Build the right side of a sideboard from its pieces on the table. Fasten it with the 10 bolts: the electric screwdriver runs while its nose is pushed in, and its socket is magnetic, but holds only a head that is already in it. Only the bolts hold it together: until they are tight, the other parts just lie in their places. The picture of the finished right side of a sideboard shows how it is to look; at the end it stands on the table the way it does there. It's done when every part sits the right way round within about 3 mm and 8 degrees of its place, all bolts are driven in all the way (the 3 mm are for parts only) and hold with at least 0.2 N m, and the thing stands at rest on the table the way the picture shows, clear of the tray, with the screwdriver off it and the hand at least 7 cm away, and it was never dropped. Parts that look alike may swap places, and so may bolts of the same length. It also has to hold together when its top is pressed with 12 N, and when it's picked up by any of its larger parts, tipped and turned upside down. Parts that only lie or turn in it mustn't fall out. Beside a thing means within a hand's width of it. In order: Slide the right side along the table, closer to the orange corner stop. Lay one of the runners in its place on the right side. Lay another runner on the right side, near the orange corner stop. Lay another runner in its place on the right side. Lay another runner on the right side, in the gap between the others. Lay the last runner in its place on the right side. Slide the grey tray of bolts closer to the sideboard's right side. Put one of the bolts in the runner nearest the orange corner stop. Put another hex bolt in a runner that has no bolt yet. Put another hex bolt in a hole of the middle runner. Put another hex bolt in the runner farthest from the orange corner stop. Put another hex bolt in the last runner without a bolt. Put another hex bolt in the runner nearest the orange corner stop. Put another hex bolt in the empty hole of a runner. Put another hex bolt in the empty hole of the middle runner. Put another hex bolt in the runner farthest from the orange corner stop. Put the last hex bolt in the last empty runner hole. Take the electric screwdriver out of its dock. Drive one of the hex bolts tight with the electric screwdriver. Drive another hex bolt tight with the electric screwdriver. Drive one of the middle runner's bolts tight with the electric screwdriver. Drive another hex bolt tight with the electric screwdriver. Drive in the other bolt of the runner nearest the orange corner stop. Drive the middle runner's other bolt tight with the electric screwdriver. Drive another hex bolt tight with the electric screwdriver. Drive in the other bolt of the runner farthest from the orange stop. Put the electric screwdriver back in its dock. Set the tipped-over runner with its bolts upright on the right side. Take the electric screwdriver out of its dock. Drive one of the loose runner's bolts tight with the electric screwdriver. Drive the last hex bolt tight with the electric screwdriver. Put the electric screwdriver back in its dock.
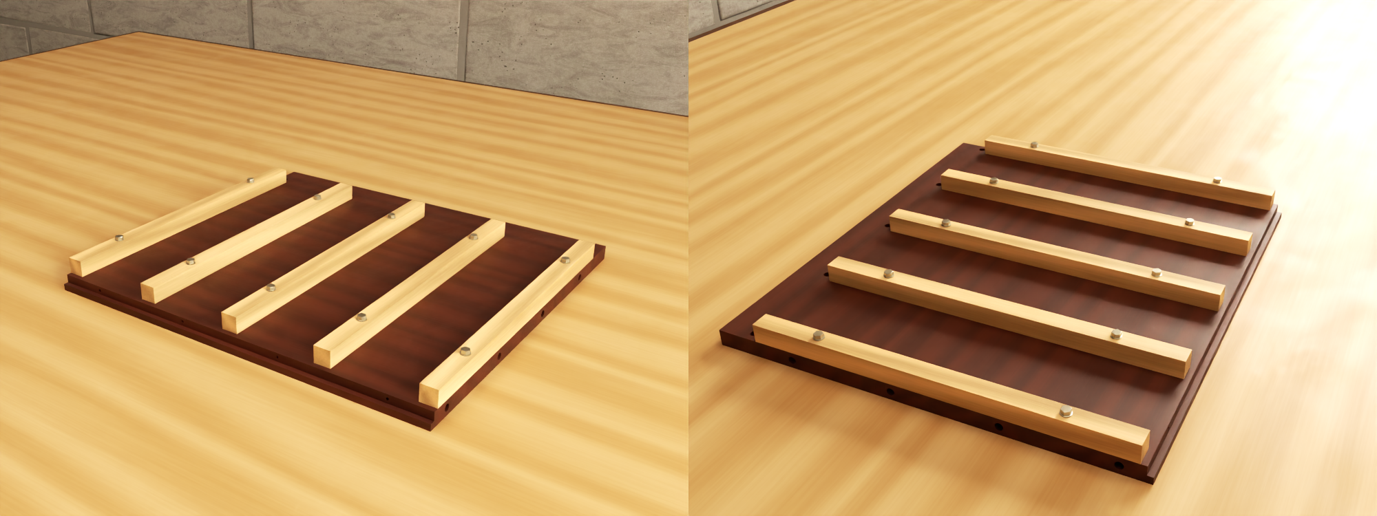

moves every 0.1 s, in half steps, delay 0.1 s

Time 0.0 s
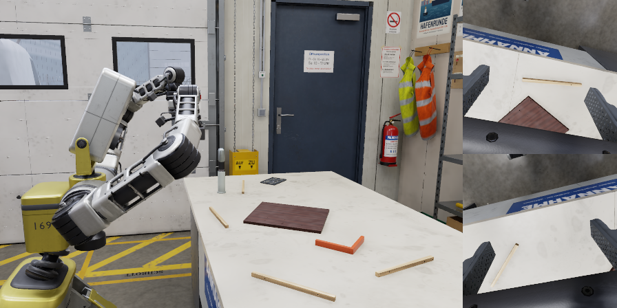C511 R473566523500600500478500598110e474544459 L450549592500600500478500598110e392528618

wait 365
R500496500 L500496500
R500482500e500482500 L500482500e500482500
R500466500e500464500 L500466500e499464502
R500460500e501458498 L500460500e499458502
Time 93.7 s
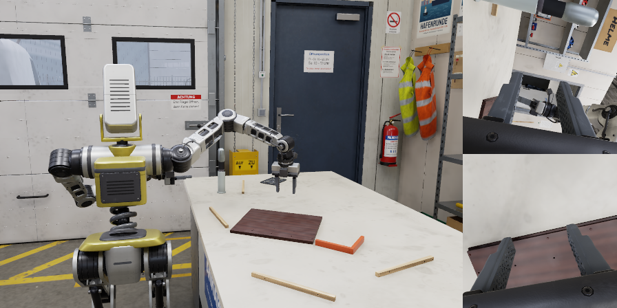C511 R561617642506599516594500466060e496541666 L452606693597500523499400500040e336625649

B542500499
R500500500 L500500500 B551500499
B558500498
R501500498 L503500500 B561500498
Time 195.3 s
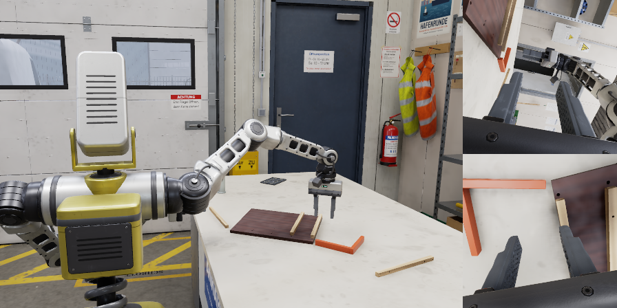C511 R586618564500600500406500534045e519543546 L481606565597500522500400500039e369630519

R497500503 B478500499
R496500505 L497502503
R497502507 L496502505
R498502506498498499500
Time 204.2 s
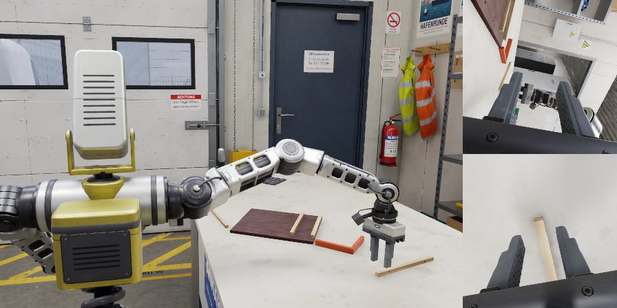C511 R613633505500600500453500588034e545556515 L482606557598500522500400501039e371630509

R508528506
R503518503
hold
R500502500
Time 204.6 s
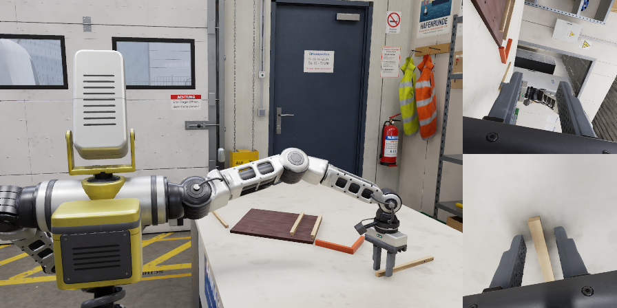C511 R615639506500600500453500588034e548561513 L482606557598500522500400501039e371630509

R500500500500500500466
hold
hold
hold
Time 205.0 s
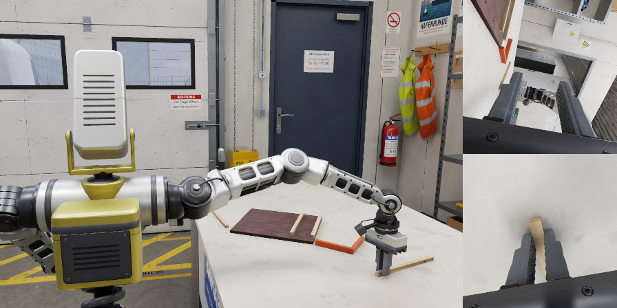C511 R615640506500600500453500588012e548561513 L482606557598500522500400501039e371630509

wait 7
R498500499
R494500498
R487500497e495482503
R478500495
R472502493
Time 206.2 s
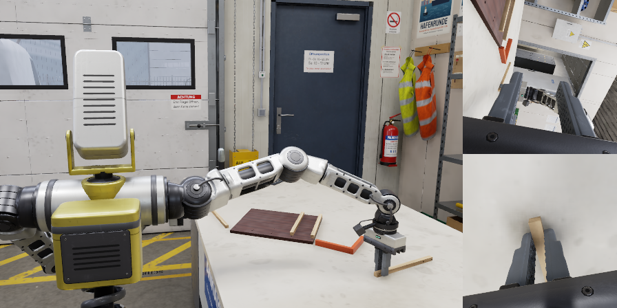C511 R614640506500600500453500588012e547559514 L482606557598500522500400501039e371630509

R467502494
R462502493
R465502492
R472500493
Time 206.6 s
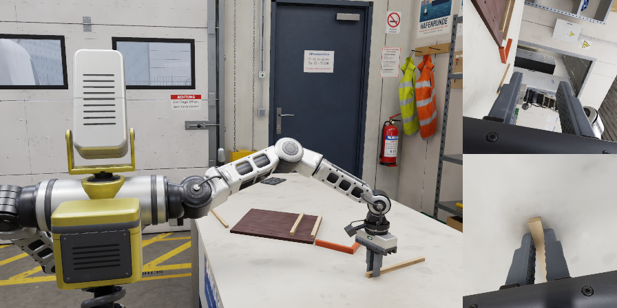C511 R607640504500600500453500588012e543553517 L482606557598500522500400501039e371630509

R481500495
R490500497
hold
R500500500500500500515
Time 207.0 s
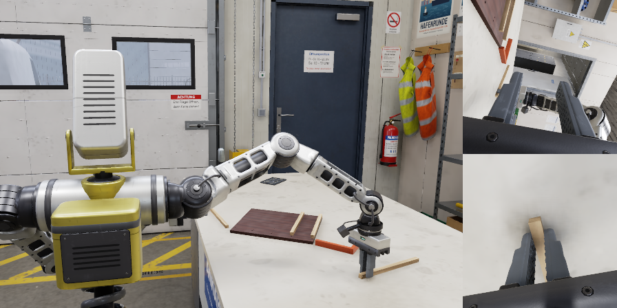C511 R602640503500600500453500588012e541550519 L482606557598500522500400501039e371630509

R500500500500500500514
hold
hold
R503500503
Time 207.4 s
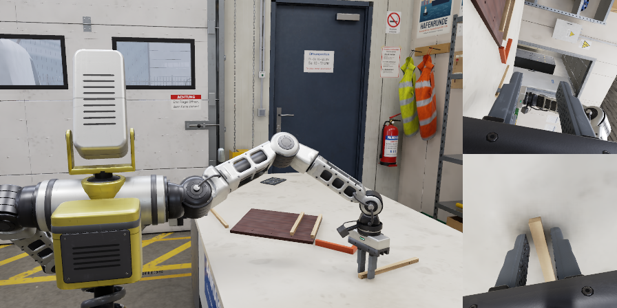C511 R602640503500600500453500588026e541550519 L482606557598500522500400501039e371630509

R507500503
R512502507
R520500511
R527500514
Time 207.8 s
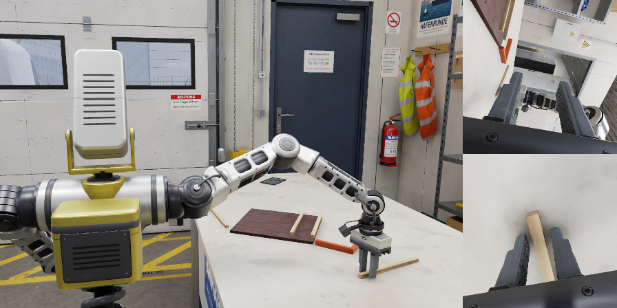C511 R604640504500600500453500588026e542551519 L482606557598500522500400501039e371630509

R533500516
R536500519
R532500518
R526500513
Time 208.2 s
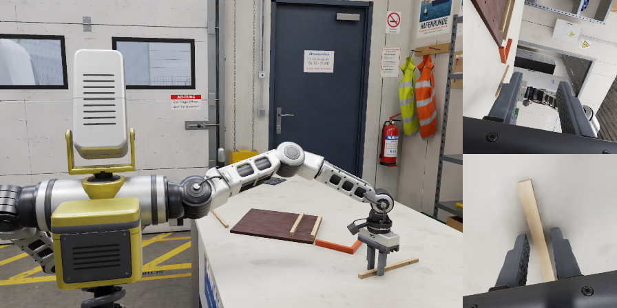C511 R612640508500600500453500588026e545557516 L482606557598500522500400501039e371630509

R519500508
R511502506
R505500504
hold
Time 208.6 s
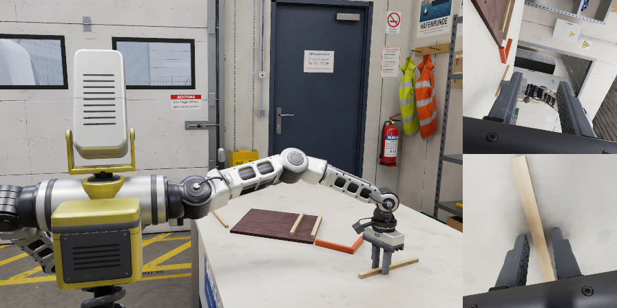C511 R615640510500600500453500588026e547561514 L482606557598500522500400501039e371630509

hold
R500500500500500500474
hold
hold
hold
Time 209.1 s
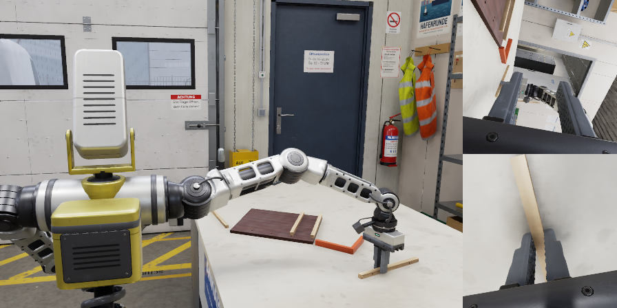C511 R615640510500600500453500588012e547561514 L482606557598500522500400501039e371630509

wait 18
R500494500
R500484500
R499468502e494480501
R497456503
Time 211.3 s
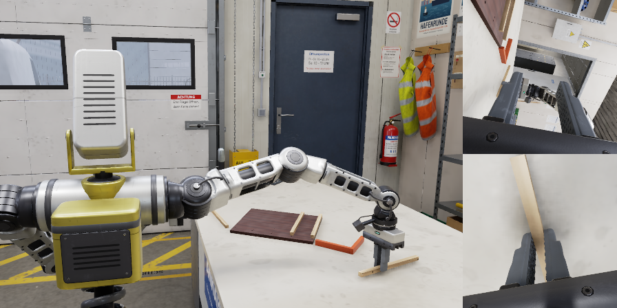C511 R615637510500600500453500588012e547560514 L482606557598500522500400501039e371630509

R490450512
R480452525500502500500
R467460540500504500500
R454470553499504502500
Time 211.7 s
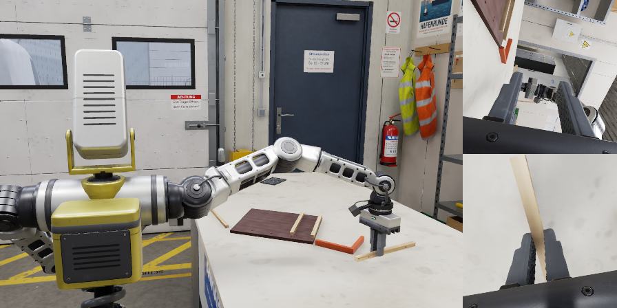C511 R612627514500600500454500589012e543553517 L482606557598500522500400501039e371630509

R444480563499504502500e449460544
R437484568500506500500
R433484570500506500500
R433484570500506500500
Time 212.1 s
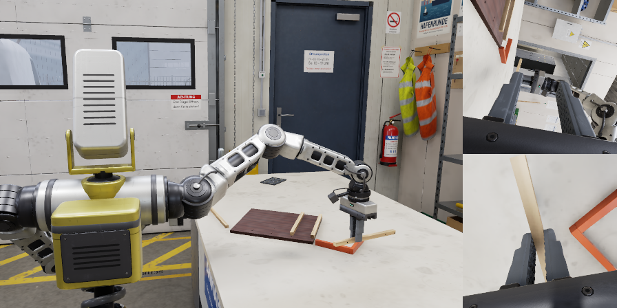C511 R599622528501600500458500591012e532545528 L482606557598500522500400500039e371630509

R431484565502506501500e438474535
R428484560500506503500
R425484558499506502500
R423486554500506500500e429478524
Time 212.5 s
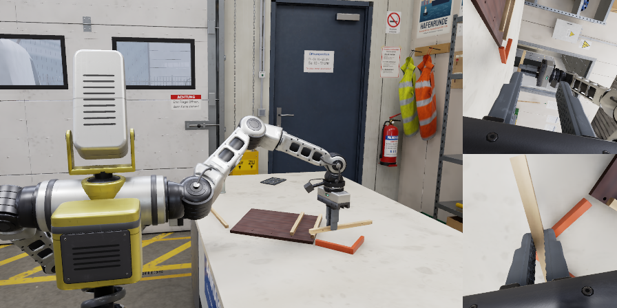C511 R584619542500600500462500593012e518539537 L482606557598500522500400501039e371630509

R420484548500506500500
R418484544502506501500
R416484540502506501500
R414484536499506502500e421482508
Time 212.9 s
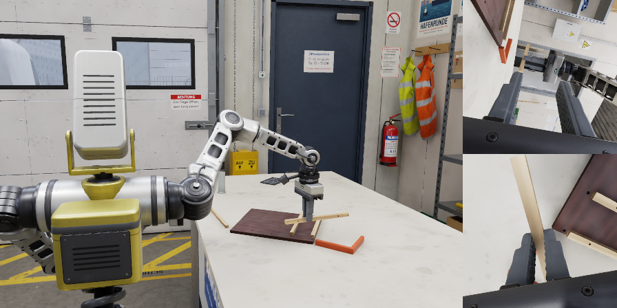C511 R565615553501600500467500594012e501535542 L482606557598500522500400501039e371630509

R411484531499506502500
R409484527500506500500
R407484522500506500500e414490492
R407484520499506502500
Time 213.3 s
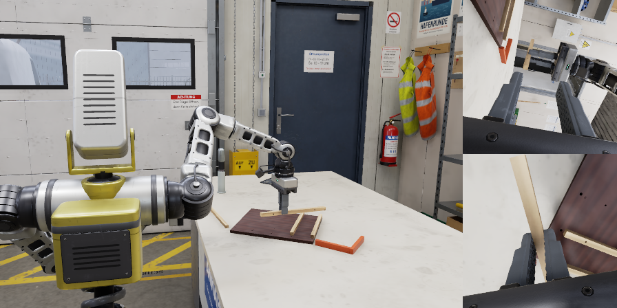C511 R545612560501600500471500596012e482532543 L482606557598500522500400501039e371630509

R409484517500506503500
R409486514502506501500e421496477
R416488512500506500500
R428488509
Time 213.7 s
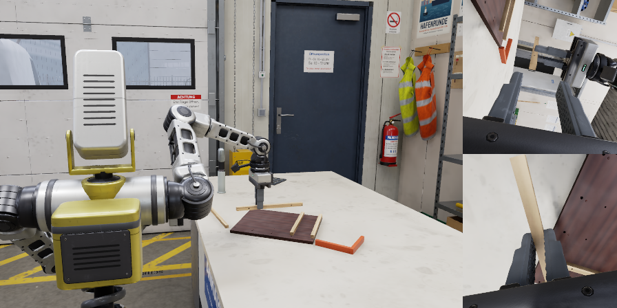C511 R525608563501600500476500597012e463531539 L482606557598500522500400501039e371630509

R448492507499502502500
R466496504e476498485
R483500502
hold
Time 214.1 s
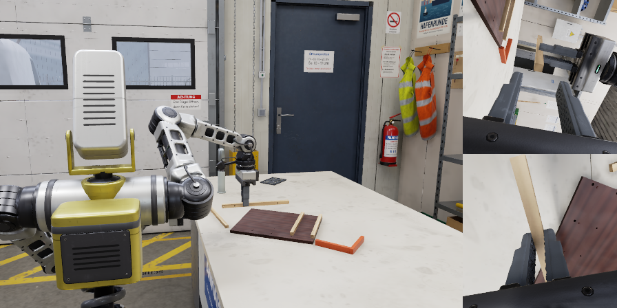C511 R515607565500600500477500597012e452532535 L482606557598500522500400501039e371630509

hold
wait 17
L503500500
L510500503
L522500505
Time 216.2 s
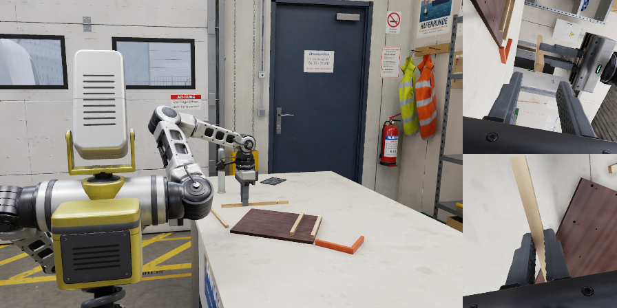C511 R515607565500600500477500597012e452531535 L482606557598500522500400501039e371630509

L533500506
L544500510500498500497
L550500512
L548502511500500500495
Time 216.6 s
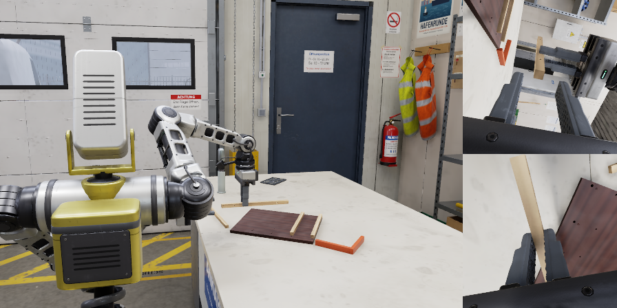C511 R515607565500600500477500597012e452531535 L490606559597500522500400500036e378629511

L538502510
L529500508
L519498505
L510500503
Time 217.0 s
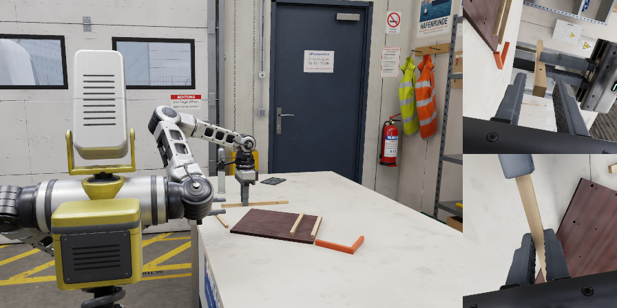C511 R515607565500600500477500597012e452531535 L499606561597500522500400500031e386626512

hold
hold
L500500500500498500468
hold
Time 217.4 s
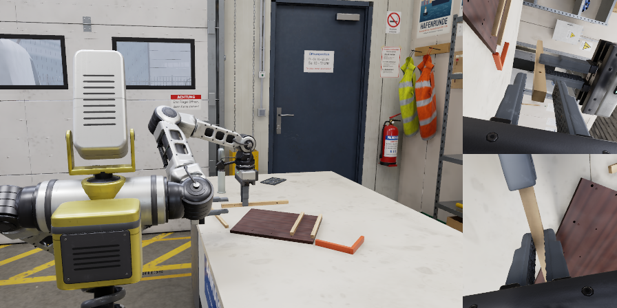C511 R515607565500600500477500597012e452531535 L500606561597500522500400500031e387625512

hold
R500500500500502500500
hold
hold
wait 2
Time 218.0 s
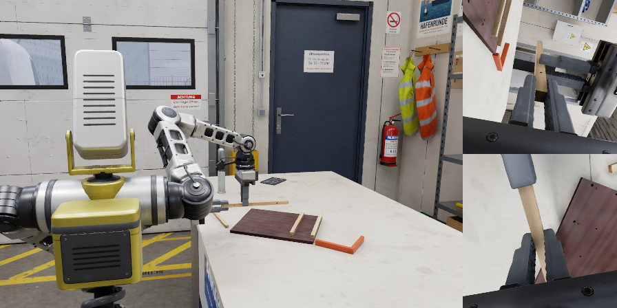C511 R515607565500600500478500597012e452532535 L500606561597500523500400501011e387625512

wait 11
R500500500500500500528
hold
hold
hold
L500500500513500503500
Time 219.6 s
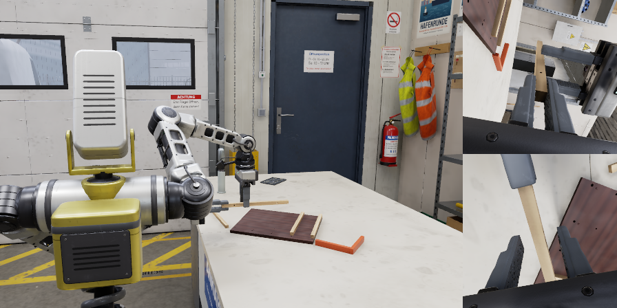C511 R515607565500600500477500597040e452532535 L500606561597500523500400500011e387625512

R498498499 L500500500550502512500
L500500500583502521500
R500498500 L499500502596500524500
L500500500599500524500
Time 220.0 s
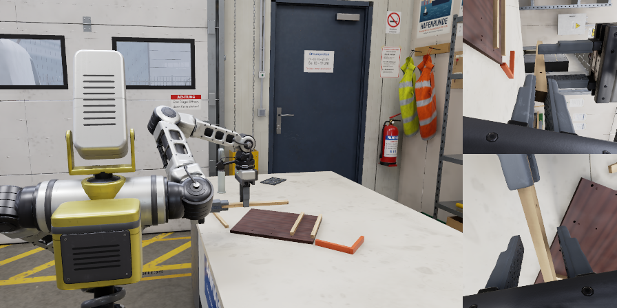C511 R514607565500600500478500597040e452532535 L500606562597501523508406466011e385623515

L500500500599502524500
L498500499599502524500
L498500499599500524500
L500498500586500521500
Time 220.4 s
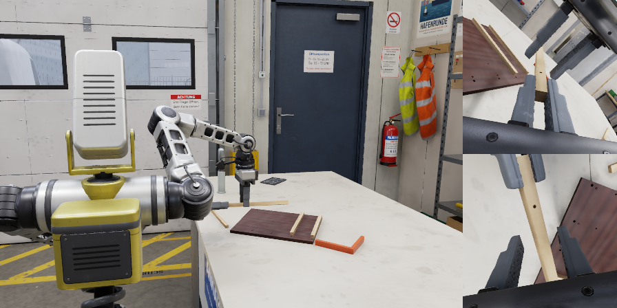C511 R514607565500600500478500597040e452531535 L500606562597501523521459411011e382618519

L500500500548500511500
hold
L500500500502500501500
hold
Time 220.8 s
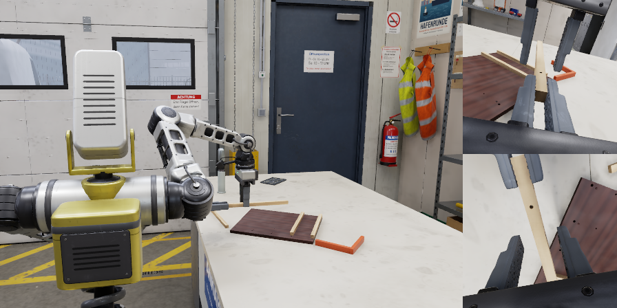C511 R514607565500600500478500597040e452531535 L500606561597500523523499403011e381616521

hold
hold
R500500500500500500460
hold
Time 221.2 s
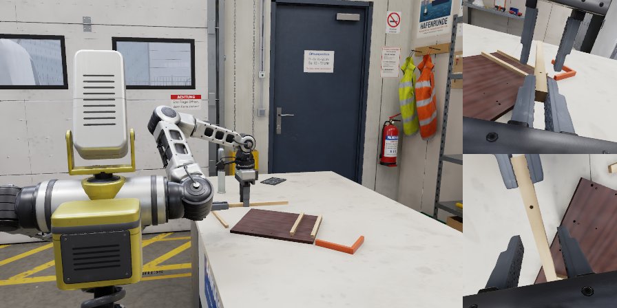C511 R514607565500600500478500597040e452531535 L500606561597501523523500403011e381616521

hold
hold
L499500502500500500528
hold
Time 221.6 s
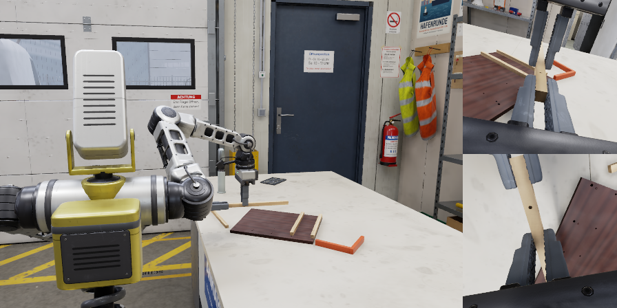C511 R514607565500600500478500597012e452531535 L500606561597501523523499403017e381616521

hold
hold
L498500499
L490500497
L477500494
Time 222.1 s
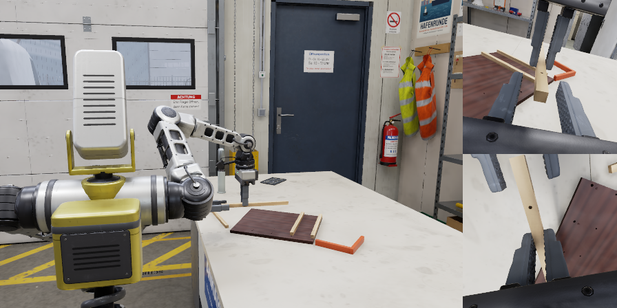C511 R514607565500600500478500597012e452532535 L500606562597501523523499403039e381616521

L461500491
L448498488
L444498486
L450500485
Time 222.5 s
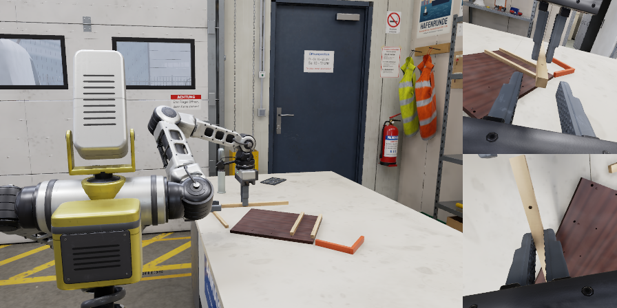C511 R515607565500600500478500597012e452531535 L491606560597501523523500403039e372618520

L463500488
L478500492
L490500497
hold
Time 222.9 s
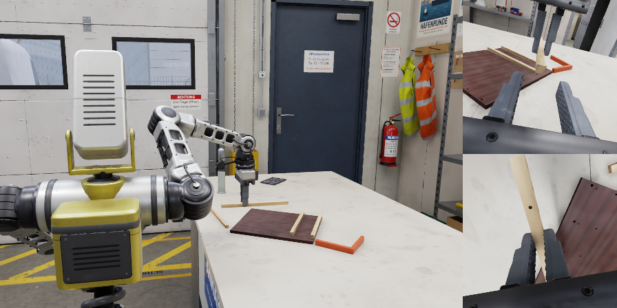C511 R514607565500600500478500597012e452531535 L483606557597501523523499403039e364620518

hold
hold
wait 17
L500500500498500499500
R502502504500498500500 L500500500466500491500
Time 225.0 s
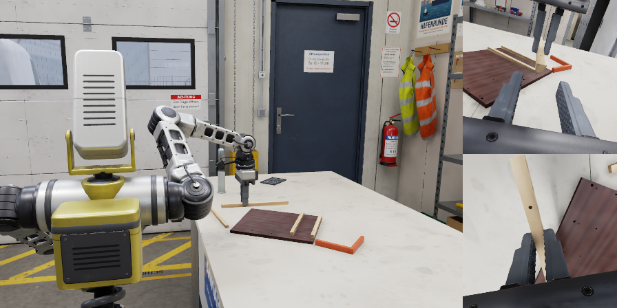C511 R514607565500600500478500597012e452531535 L483606557597501523523499403039e364620518

R504504508500494500500 L500500500425500481500
R507508513500486500500 L500500500405500477500
R509512520500478500500 L500500500401498476500
R513516529500474500500 L500500500401498476500
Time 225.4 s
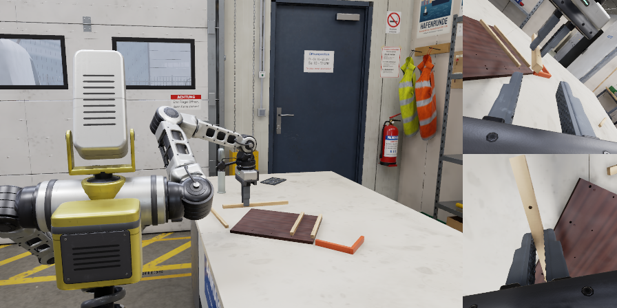C511 R516608567500600500470500595012e453532536 L482606557597500523519444419039e367625514

R515518533500470500500 L500500500401500476500
R515518535502468501500 L500500500401500476500
R515518535502468501500e531502515 L500502500405500477500
R516520534501468498500 L500500500436500484500
